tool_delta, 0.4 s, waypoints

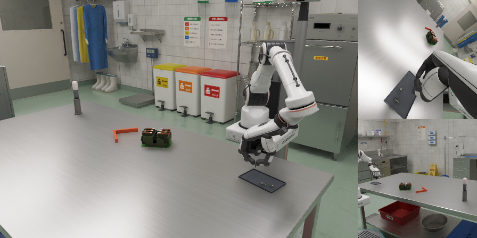R 286 534 1018, 4 100 6, -79 0 61, 0, tips 24 54 154, 26 78 157, 9 61 101, -14 57 90, -30 56 82. Base. Camera 598, 0 33 95, 100 1 0

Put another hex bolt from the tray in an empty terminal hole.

R497590471500502503500t500501499i500499500m500501500r500500499l501500499 B500500500
